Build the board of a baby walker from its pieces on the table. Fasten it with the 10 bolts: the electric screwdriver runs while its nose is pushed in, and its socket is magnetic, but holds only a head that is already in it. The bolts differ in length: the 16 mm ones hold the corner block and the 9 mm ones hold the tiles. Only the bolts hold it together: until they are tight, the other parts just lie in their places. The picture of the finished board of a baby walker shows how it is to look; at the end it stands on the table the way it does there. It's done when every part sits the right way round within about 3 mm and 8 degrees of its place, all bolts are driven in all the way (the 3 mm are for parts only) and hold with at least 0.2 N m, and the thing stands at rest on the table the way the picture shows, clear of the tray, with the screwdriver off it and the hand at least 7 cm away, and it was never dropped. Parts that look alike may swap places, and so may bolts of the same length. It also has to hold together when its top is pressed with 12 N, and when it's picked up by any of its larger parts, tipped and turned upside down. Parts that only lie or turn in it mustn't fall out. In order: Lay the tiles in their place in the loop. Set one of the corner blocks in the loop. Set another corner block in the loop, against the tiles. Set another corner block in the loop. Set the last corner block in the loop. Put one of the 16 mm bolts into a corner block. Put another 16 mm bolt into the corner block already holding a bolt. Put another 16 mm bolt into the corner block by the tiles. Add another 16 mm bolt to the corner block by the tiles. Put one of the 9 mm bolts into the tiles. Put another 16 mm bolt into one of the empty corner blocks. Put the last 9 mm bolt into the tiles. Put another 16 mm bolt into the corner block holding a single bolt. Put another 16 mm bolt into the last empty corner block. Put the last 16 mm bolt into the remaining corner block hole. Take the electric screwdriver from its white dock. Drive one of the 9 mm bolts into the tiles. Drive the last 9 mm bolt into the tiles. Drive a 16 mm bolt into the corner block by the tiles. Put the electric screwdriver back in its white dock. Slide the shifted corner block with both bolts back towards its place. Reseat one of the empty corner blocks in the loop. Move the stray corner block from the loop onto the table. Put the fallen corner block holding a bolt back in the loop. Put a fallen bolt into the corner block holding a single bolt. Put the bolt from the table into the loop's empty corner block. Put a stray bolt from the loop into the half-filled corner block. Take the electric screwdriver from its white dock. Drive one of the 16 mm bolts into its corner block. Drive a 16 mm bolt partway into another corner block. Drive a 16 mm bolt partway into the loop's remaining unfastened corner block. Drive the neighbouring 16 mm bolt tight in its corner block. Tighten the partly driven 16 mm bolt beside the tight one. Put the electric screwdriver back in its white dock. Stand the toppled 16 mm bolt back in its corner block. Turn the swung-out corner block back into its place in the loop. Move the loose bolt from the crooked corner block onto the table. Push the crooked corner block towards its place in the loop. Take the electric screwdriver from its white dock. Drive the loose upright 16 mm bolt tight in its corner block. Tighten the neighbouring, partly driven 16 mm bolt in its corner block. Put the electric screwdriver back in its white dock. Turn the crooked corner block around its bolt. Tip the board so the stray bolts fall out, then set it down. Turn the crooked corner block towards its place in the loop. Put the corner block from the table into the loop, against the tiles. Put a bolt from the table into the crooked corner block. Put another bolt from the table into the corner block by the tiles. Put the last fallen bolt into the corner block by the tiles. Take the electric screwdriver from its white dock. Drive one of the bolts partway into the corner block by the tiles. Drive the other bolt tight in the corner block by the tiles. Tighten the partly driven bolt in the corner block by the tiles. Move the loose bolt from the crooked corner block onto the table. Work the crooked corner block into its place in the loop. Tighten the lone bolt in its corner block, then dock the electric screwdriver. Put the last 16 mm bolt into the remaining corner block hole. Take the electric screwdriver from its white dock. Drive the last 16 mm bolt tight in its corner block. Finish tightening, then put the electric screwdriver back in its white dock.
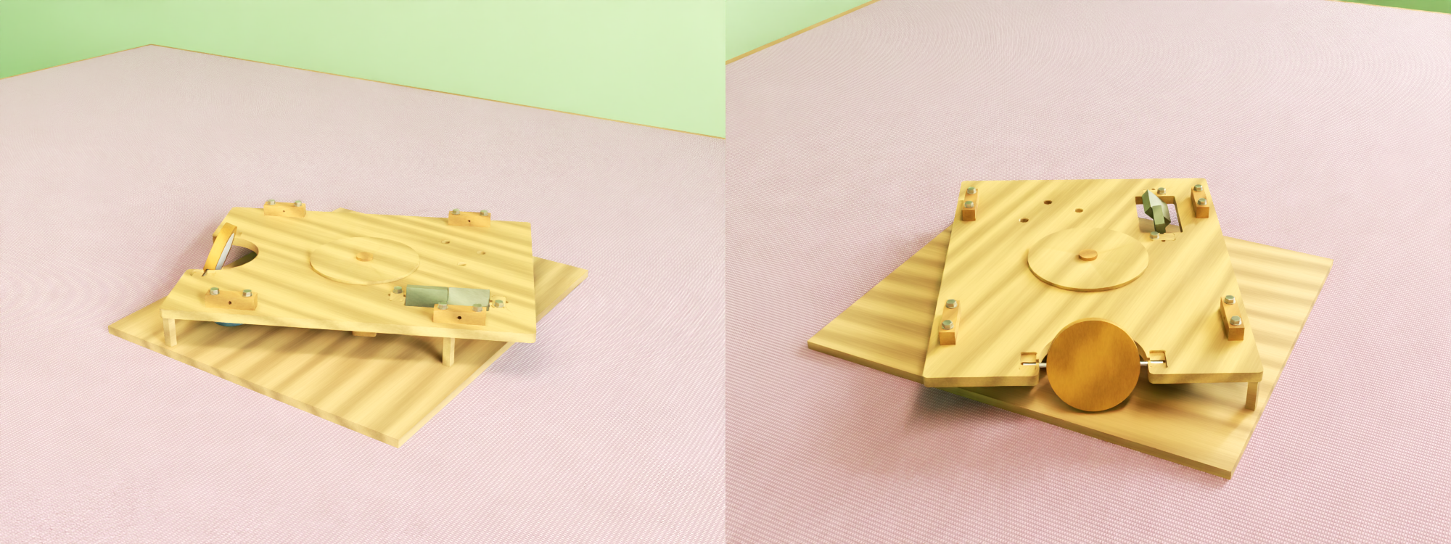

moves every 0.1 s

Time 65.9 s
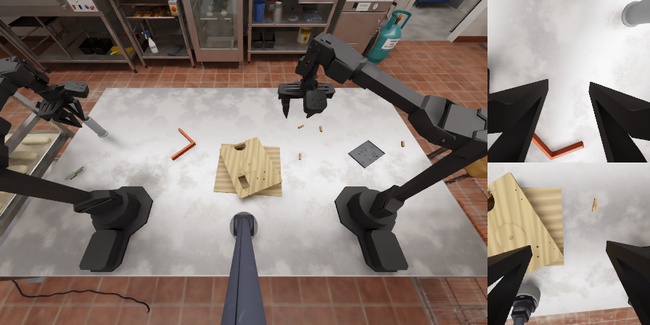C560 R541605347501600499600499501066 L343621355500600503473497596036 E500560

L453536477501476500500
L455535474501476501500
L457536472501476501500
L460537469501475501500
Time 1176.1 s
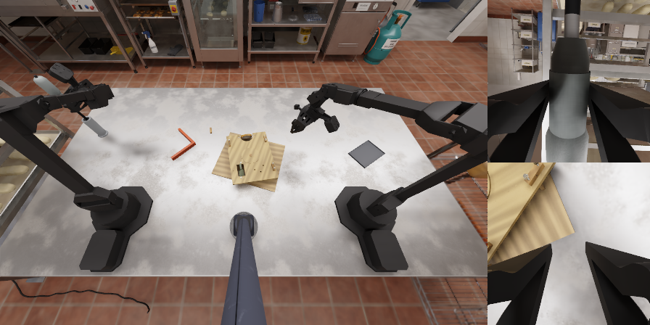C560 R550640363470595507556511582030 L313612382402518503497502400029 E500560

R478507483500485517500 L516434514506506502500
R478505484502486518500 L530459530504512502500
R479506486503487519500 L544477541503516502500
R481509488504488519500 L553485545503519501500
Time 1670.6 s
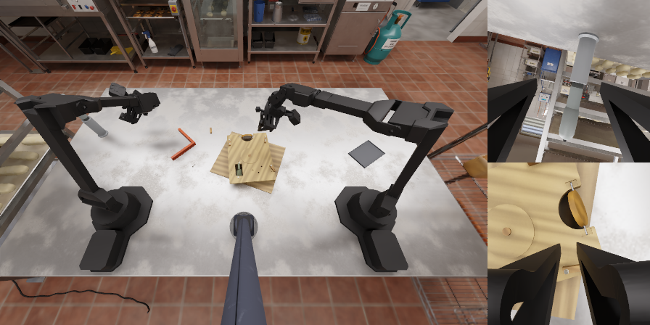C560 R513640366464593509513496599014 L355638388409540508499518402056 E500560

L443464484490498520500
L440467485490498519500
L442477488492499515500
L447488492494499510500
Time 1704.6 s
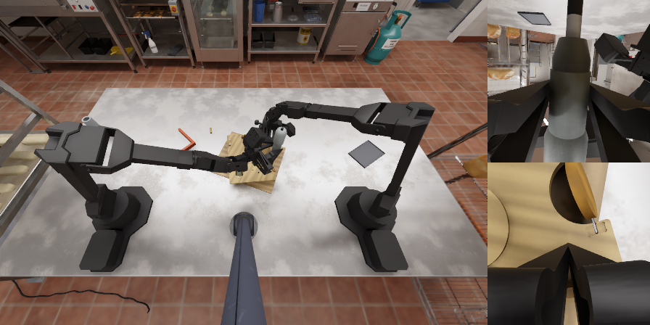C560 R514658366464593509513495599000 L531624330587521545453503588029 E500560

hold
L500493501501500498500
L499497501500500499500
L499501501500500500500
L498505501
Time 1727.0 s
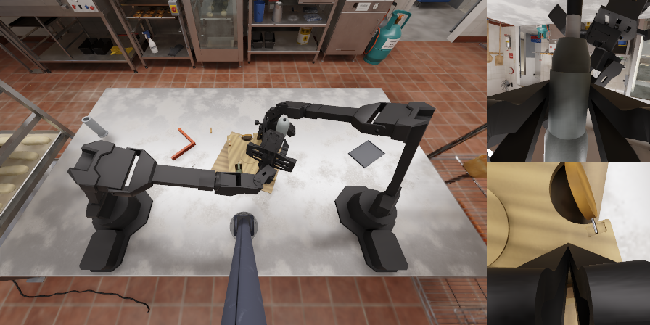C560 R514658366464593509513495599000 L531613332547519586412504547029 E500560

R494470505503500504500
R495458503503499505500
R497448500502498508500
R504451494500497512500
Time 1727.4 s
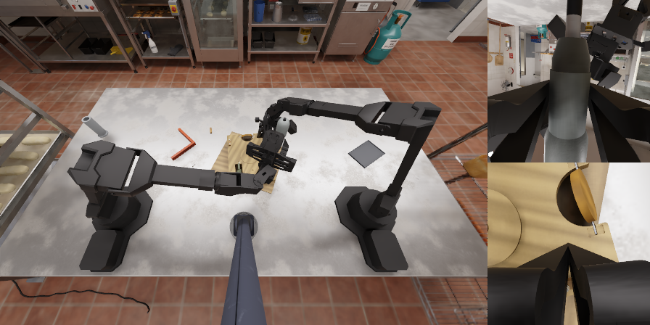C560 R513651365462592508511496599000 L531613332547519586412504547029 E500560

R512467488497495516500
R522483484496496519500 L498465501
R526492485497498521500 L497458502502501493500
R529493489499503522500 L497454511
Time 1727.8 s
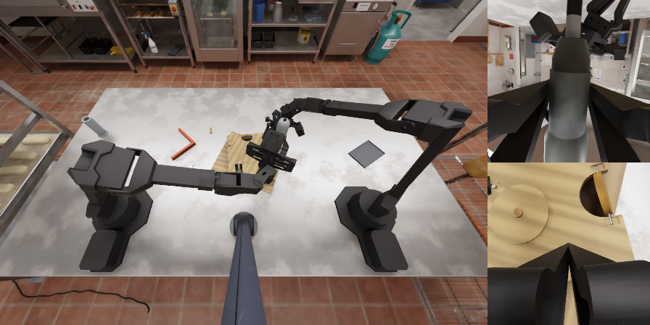C560 R520649360445584500503502600000 L531613332547519586412503547029 E500560

R533494493502507521500 L496452523502501492500
R538496497505511519500 L495456539502502493500
R542499500507514516500 L493462553502502494500
R544505501508516511500 L491466561503502495500
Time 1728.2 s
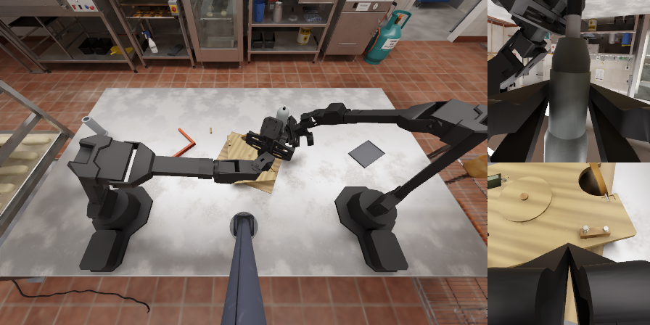C560 R532652358431572509511499599000 L531610343549519585413504549029 E500560

R544512501507517507500 L489468562503502496500
R536520500505514503500 L489468555503503496500
R525528499502510501500 L490469545503503496500
R513527498499506501500 L494479532503503497500
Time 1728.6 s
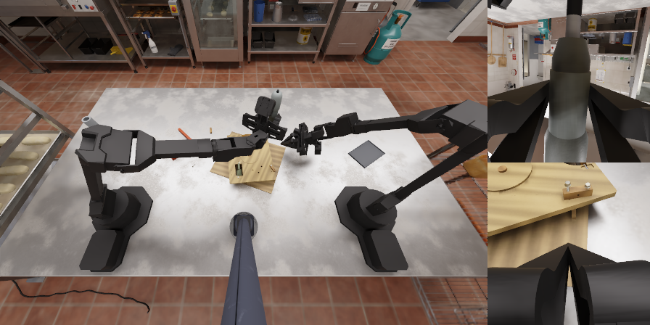C560 R543659358431569521523493597000 L528611361550520584414504551029 E500560

R506525498 L499493521502502498500
R502517499 L501501511502502499500
R501512500 L503507504
R500508500499501500500 L502504501
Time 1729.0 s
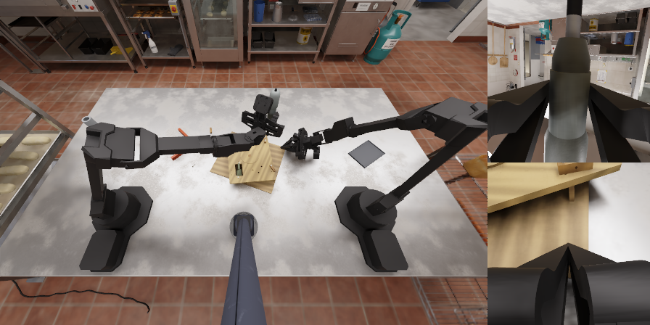C560 R544666357431570521525495597000 L528614365551520584414503552029 E500560

R501505499499500500500
R501504499
R502505498499500499500
R503506498
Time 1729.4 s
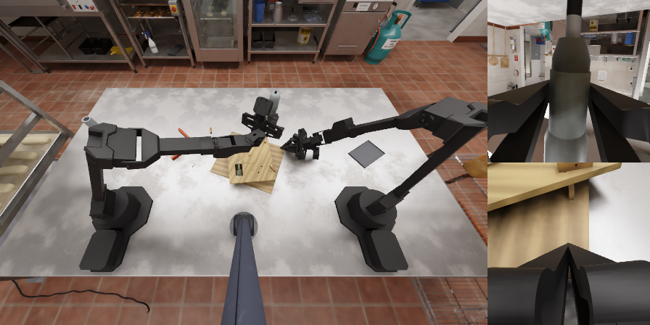C560 R544666357431569521525495597000 L528616365551520584415503552029 E500560

R504508497498500498500
hold
hold
hold
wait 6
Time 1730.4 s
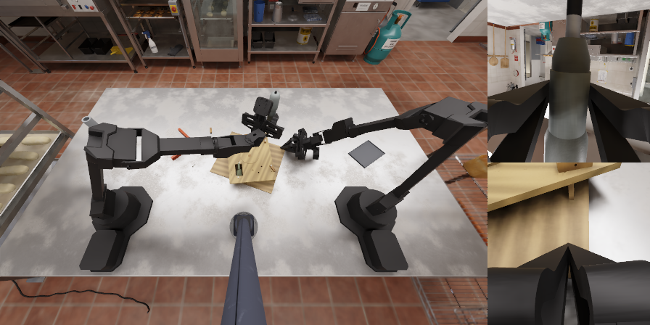C560 R544666357431569521525496597000 L528616365551520583415503552029 E500560

hold
hold
hold
hold
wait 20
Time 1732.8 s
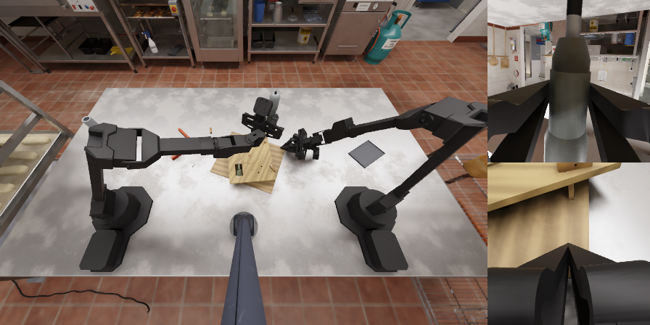C560 R544666357431569521525496597000 L528616365551520583415502552029 E500560

hold
hold
hold
hold
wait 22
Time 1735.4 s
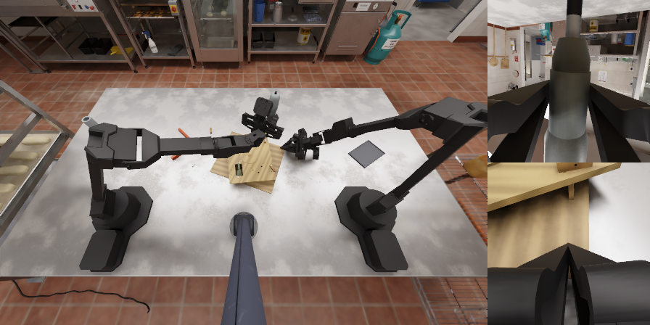C560 R544666357431569521525496597000 L528616365551520583415502552029 E500560

hold
hold
hold
hold
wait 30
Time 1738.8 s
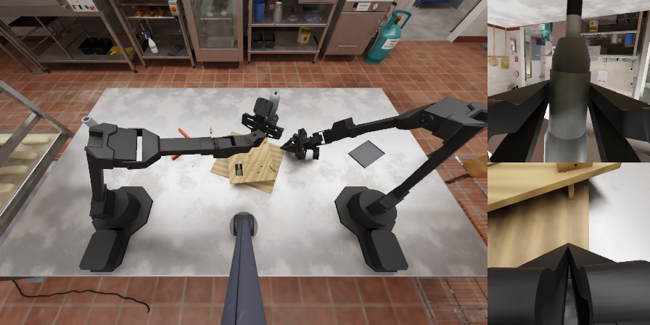C560 R544666357431569521525496597000 L528617365551520583415502552029 E500560

hold
hold
hold
hold
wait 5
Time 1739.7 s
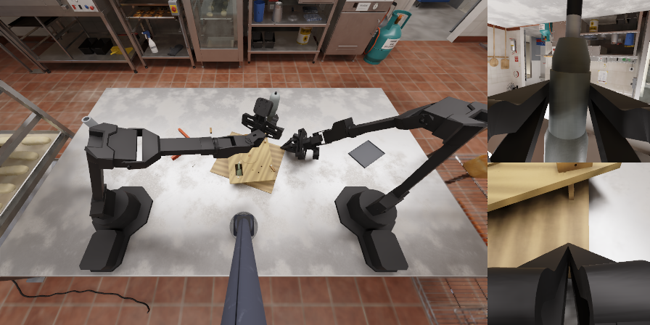C560 R544666357431569521525496597000 L528617365551520583415502552029 E500560

hold
hold
hold
hold
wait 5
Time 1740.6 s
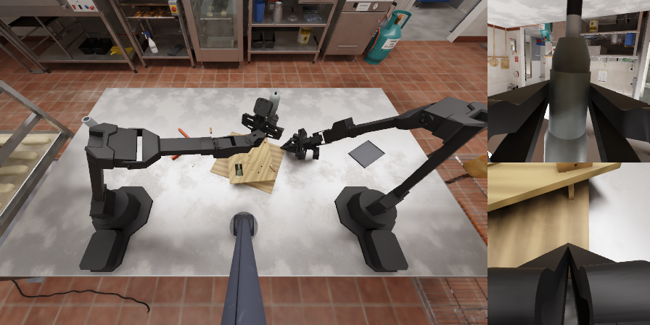C560 R544666357431569521525496597000 L528617365551520583415502552029 E500560

hold
hold
hold
hold
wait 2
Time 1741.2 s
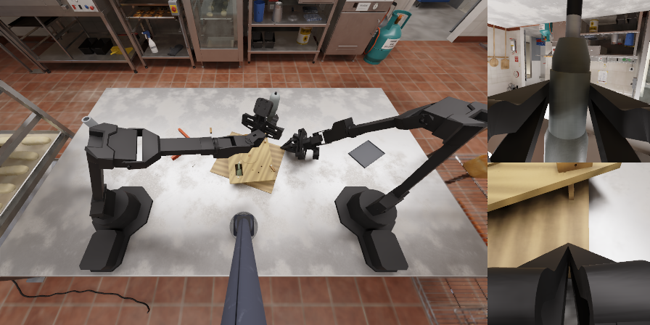C560 R544666357431569521525496597000 L528617365551520583415502552029 E500560

hold
hold
hold
hold
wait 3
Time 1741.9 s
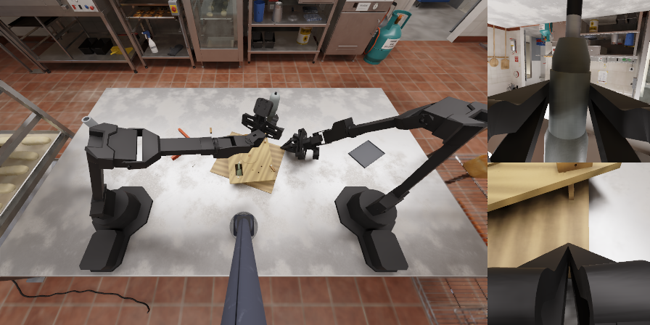C560 R544666357431569521525496597000 L528617365551520583415502552029 E500560

hold
hold
hold
hold
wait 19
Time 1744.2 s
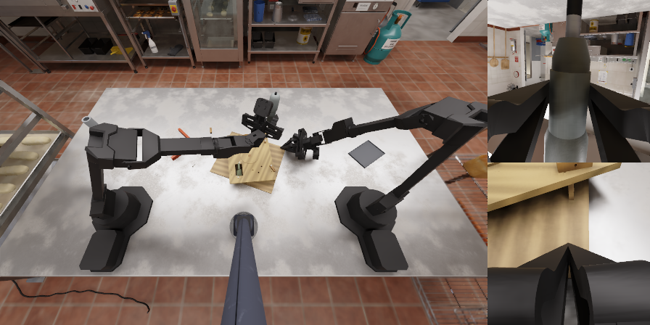C560 R544666357431569521525496597000 L528617365551521583415502552029 E500560

hold
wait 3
R503506497499500498500 L500478500
R500500500500500500500 L499462499502500494500
R498492503502500501500 L494450499503500493500
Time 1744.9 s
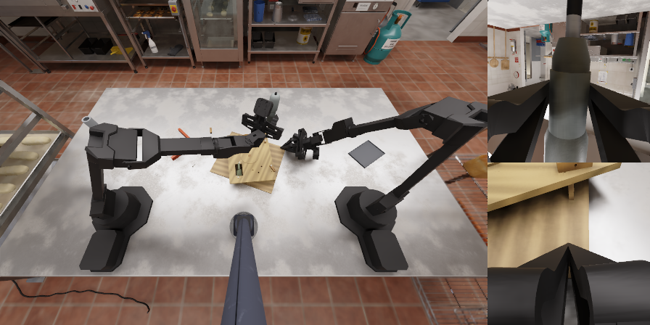C560 R544666357431569521525496597000 L528617365551521583415501552029 E500560

R496484506503500502500 L482445498503500493500
R494474507504500502500 L467443498
R489461507505497503500 L450451498503500495500
R483453506508492503500 L439461499
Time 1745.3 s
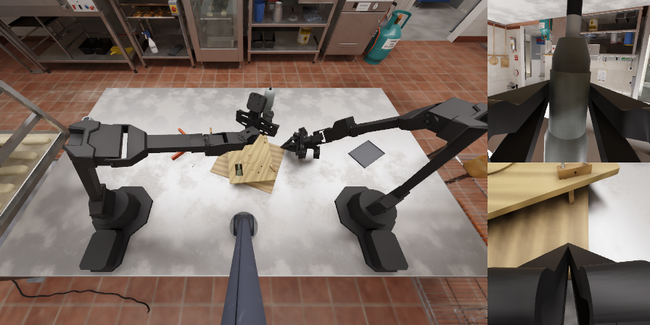C560 R544663358431569521525496597000 L521611364552520583415503552029 E500560

R478454503510485502500 L433468499
R474461499511480501500 L431471498
R473473497511477499500 L432474497503500497500
R473482497510476498500 L435477497
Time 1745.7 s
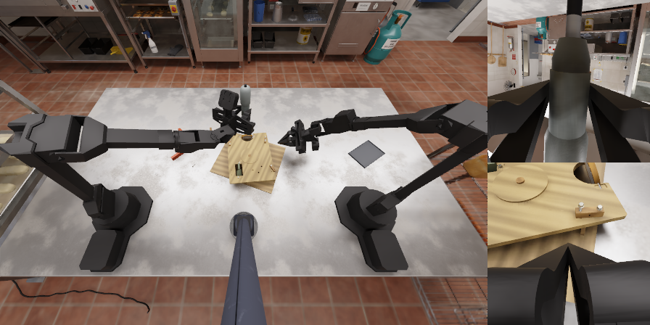C560 R537654357428568513508489599000 L500609363551521584414503551029 E500560

R474487497510476498500 L441478497
R476490496509477497520 L449479497
R478490496510477497500 L462480497503501498500
R479489496510477497500 L474480498
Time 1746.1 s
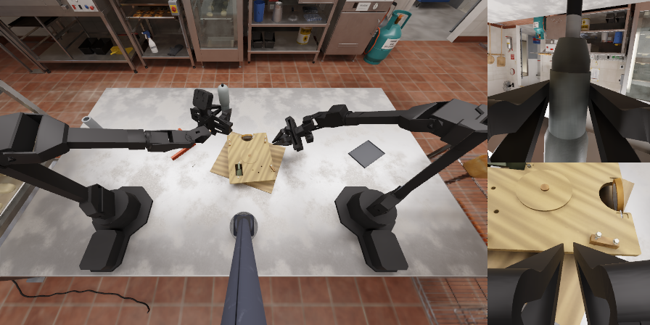C560 R530652355429570501482480596013 L483609363550521584414503551029 E500560

R481489497510477497500 L485481498
R483490497509478496500
R484491497510478495500
R485491497510478494500
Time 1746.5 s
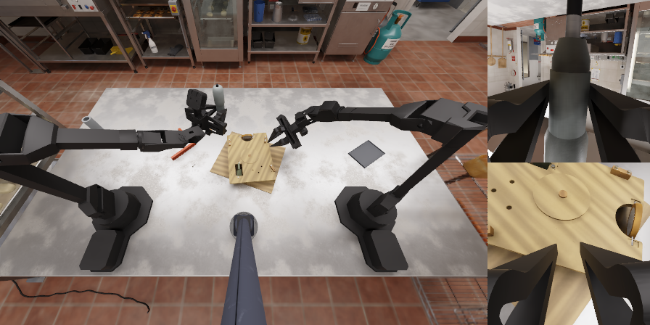C560 R526651353434574491458473587020 L480609362551521583414502552029 E500560

R486491498510478494500
R488492499510478494500
R489493501511479493500
R491493502511479492500
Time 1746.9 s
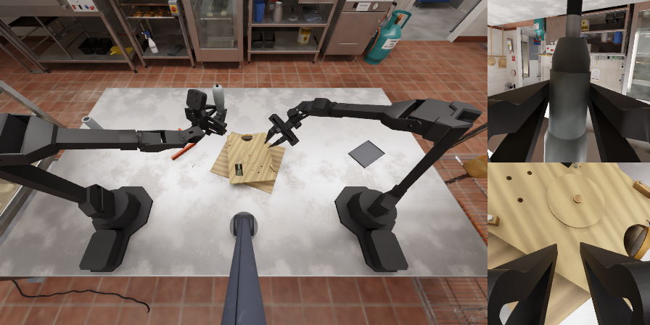C560 R523650352443581484437470571020 L480609362551521583414502552029 E500560

R491493504511479492500
R493493505511480491500
R494493507512480491500
R495493509512481490500
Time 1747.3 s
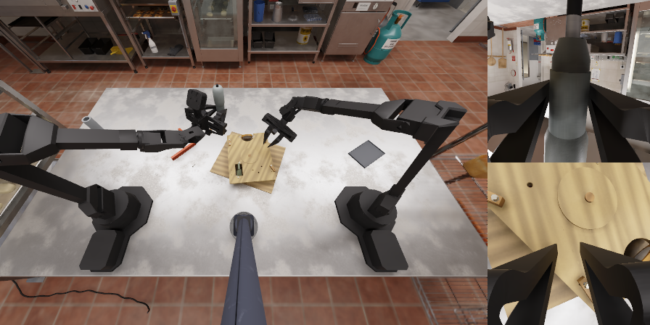C560 R521650353456588482420471552020 L480609362551521583414502552029 E500560

R495492510512481490500
R496491512513482489500
R497490514513483489500
R497489515514484489500
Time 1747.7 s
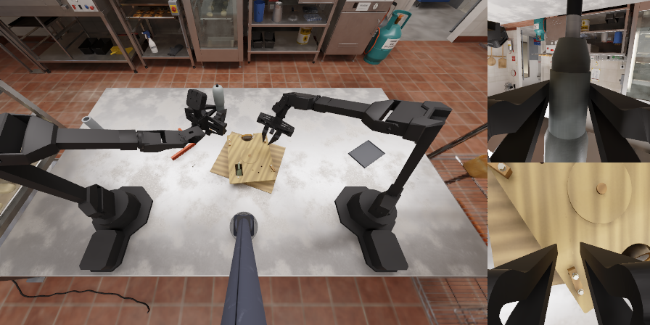C560 R521650355472595486408477532020 L480609362551521583414502552029 E500560

R497489516513485488500
R497488517513486489500
R497489517513488489500
R497492516512489490500
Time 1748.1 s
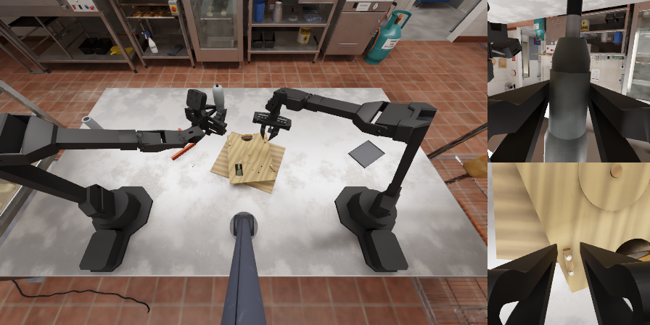C560 R521648360487599495402488514020 L480609362551521583414502552029 E500560

R497499515511491492500
R496506513509493494500
R497511508
R498511505504498499500
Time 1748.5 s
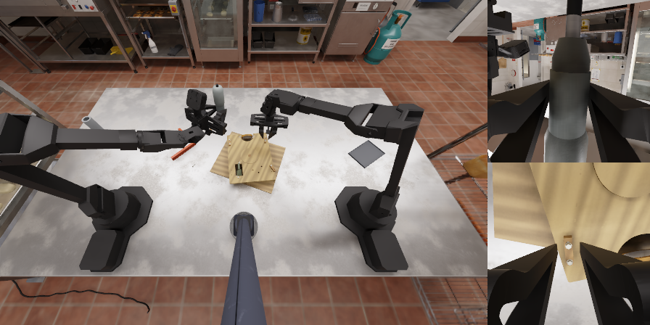C560 R521651363496600503400496506020 L480609362551521583414502552029 E500560

R498506502502499500500
hold
hold
hold
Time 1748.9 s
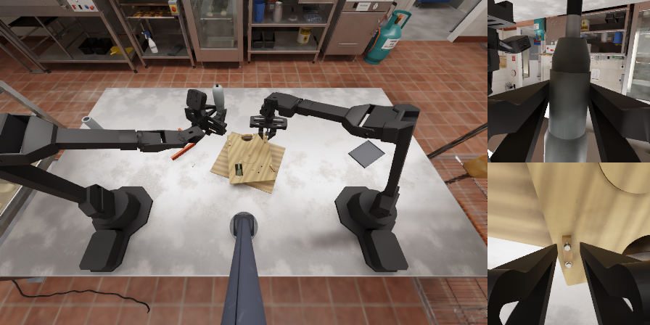C560 R521654364497600504400497505020 L480609362551521583414502552029 E500560

hold
hold
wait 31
R498497500501500501504
R499499500
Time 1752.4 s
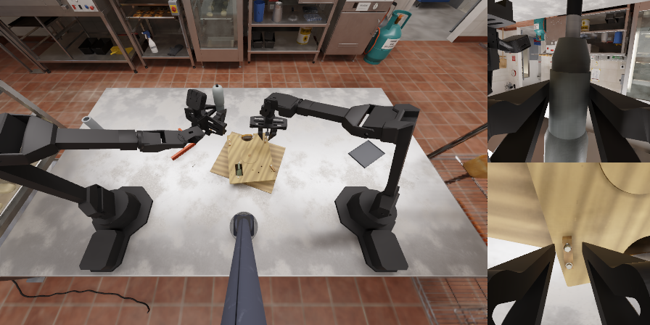C560 R521654364497600504400497505024 L480609362551521583414502552029 E500560

R499502500501499501497
R500505500
R500507500
R500507500
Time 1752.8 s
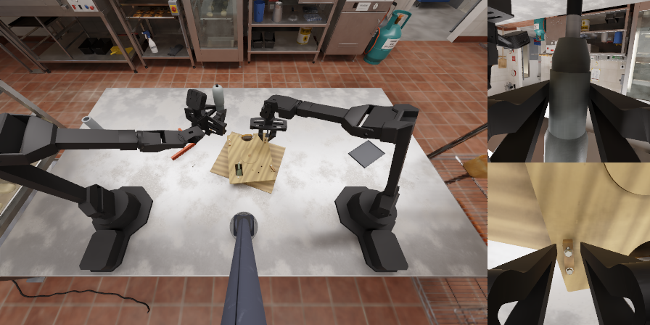C560 R521656363497600504400497504021 L480609362551521583414502552029 E500560

R499506501
R499503501
hold
hold
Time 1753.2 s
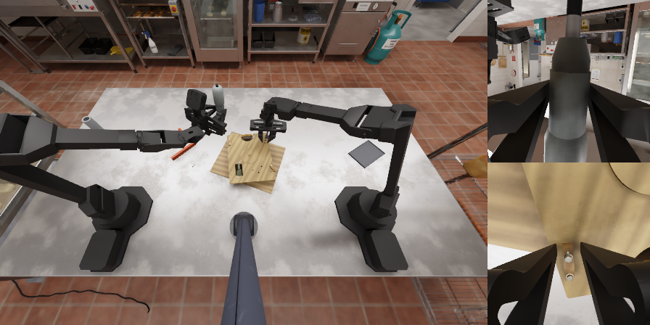C560 R521658363497600504400497504021 L480609362551521583414502552029 E500560

R500497501501499501479
hold
R499497501
R499496501
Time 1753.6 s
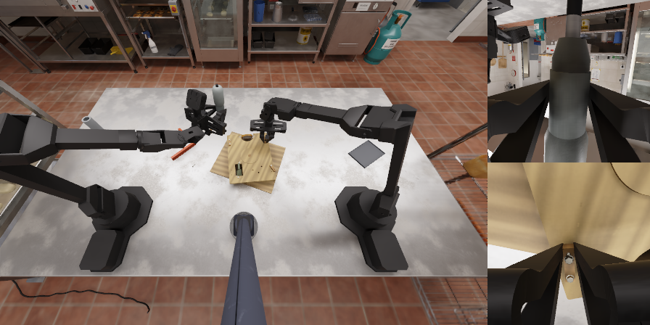C560 R521659363497600504400497504008 L480609362551521583414502552029 E500560

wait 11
R499493502501499501500
R500489503502497501500
R500486503502494502500
R500484503503492502500
R501483503503491503500
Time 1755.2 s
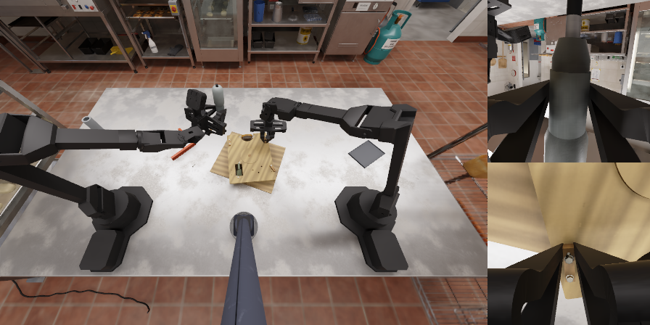C560 R522659363497600504400497498008 L480609362551521583414502552029 E500560

R501483503503491503500
R500483503503492503500
R499483503503494503500
R499483503503496503500
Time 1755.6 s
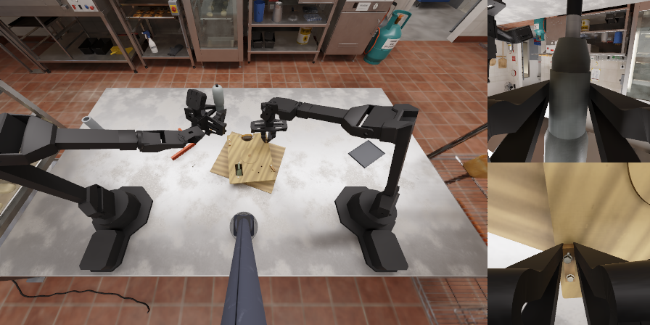C560 R522658363497600504401497488008 L480609362551521583414502552029 E500560

R498483503503498503514
R498484503503499503510
hold
R498484503
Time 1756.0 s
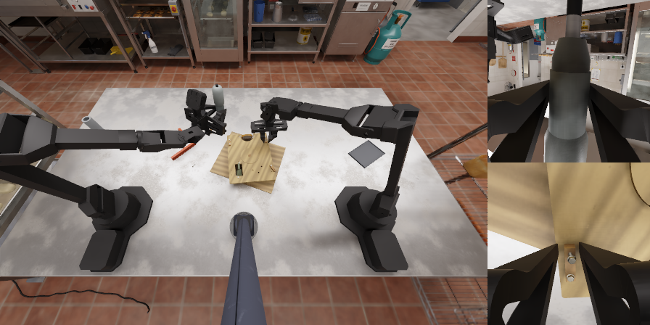C560 R522658363497600504401498487018 L480609362551521583414502552029 E500560

hold
hold
hold
R497478504
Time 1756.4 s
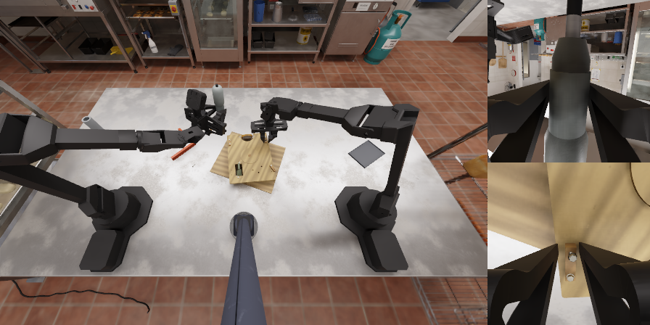C560 R522658363497600504401498487018 L480609362551521583414502552029 E500560

R497472505503500504500
R496467505
R495463506
R495467505
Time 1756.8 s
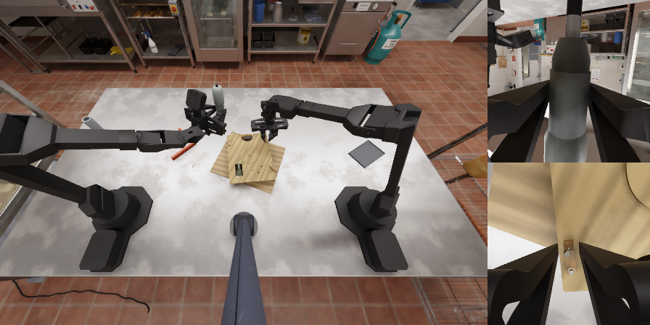C560 R523655364497600504401498487018 L480609362551521583414502552029 E500560

hold
hold
hold
hold
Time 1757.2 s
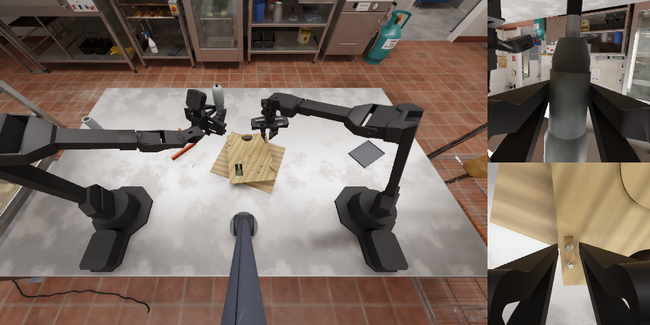C560 R523654364497600504401498487018 L480609362551521583414502552029 E500560

hold
hold
hold
hold
